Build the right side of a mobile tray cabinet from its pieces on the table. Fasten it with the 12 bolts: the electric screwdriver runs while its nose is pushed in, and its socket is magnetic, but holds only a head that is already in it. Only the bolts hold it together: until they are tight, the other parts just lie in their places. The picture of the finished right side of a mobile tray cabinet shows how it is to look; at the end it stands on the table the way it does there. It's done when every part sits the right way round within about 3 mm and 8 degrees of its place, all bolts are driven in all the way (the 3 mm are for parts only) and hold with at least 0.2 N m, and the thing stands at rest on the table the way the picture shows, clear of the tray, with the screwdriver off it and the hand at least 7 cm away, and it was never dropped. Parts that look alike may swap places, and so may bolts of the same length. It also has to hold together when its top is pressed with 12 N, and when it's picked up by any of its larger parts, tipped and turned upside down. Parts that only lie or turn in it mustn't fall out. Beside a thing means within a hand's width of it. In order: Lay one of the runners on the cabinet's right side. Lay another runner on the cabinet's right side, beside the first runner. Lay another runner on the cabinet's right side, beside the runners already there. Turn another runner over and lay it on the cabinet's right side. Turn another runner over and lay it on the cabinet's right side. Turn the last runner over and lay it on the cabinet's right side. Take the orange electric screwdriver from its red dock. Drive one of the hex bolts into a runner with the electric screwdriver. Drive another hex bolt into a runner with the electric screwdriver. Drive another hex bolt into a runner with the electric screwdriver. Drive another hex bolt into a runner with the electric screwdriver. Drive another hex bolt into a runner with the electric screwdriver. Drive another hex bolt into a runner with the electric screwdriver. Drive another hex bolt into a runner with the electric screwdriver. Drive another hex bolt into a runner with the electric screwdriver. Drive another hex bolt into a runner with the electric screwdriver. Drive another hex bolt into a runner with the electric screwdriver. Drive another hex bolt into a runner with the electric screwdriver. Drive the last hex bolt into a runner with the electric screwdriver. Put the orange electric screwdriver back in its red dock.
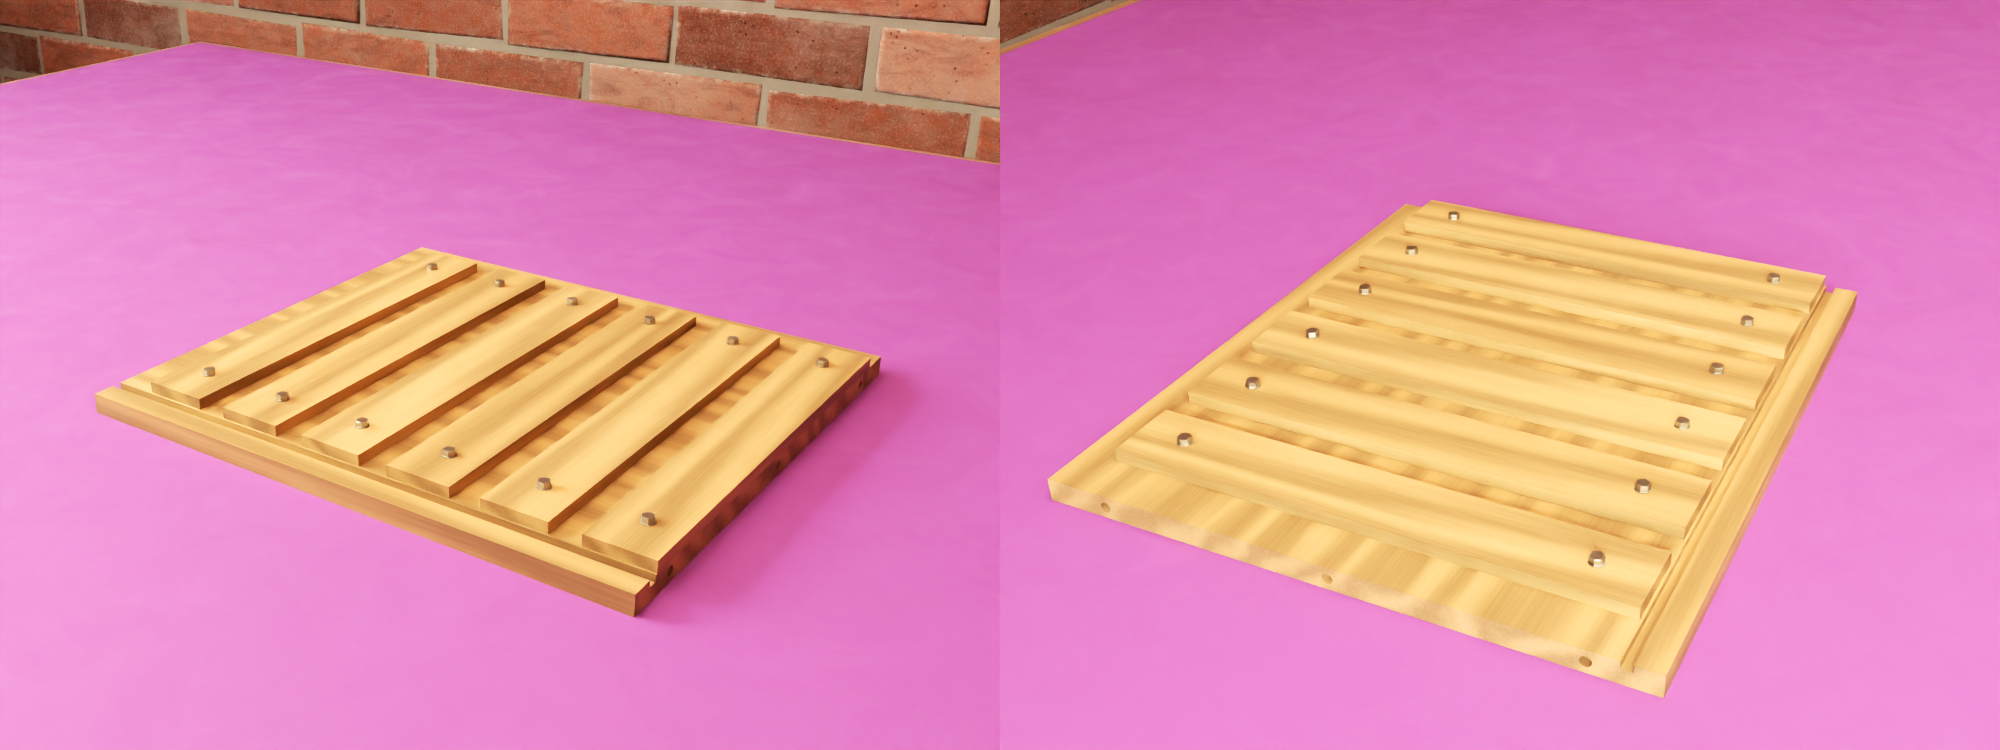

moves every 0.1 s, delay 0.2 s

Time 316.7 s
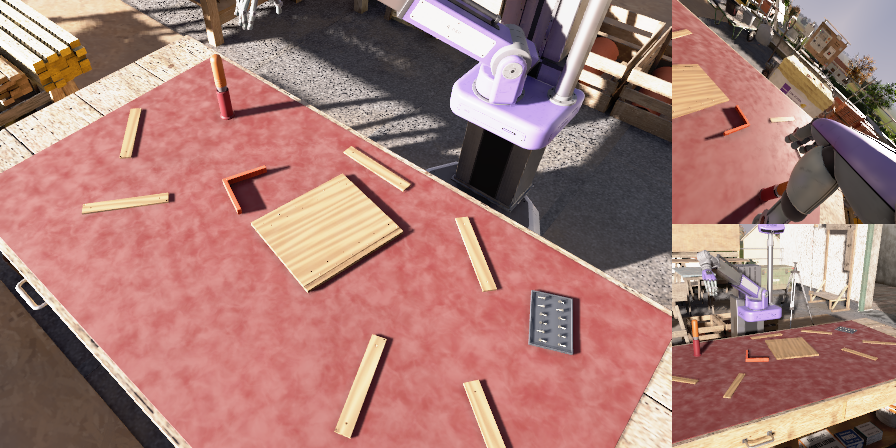C552 R449686578500600500433500425093t515490622i521603619m504605623r487605619l472601598e487648599

R501499500
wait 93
Rm500499500
Ri498500500m500485501r500493502l500498501
Ri496500500m500461494r500464501l501481507
Ri495500500m501443477r501442485l504457503
Rm502451466r503441464l509441481
Rm502473472r504464463l509454467
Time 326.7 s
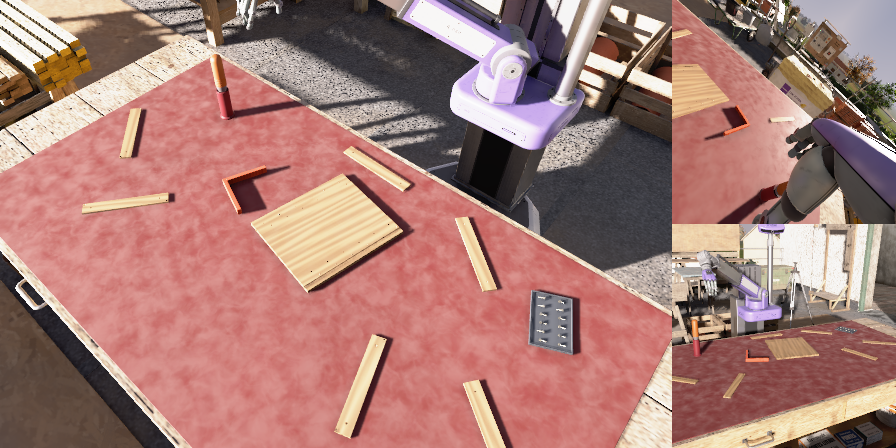C552 R449686578500600500433500425079t515490622i517603619m504564616r487568620l473580605e487648599

Rm501490485r503486474
Rm501497494l503494489
Rr500499495l501499498
Rl501499498
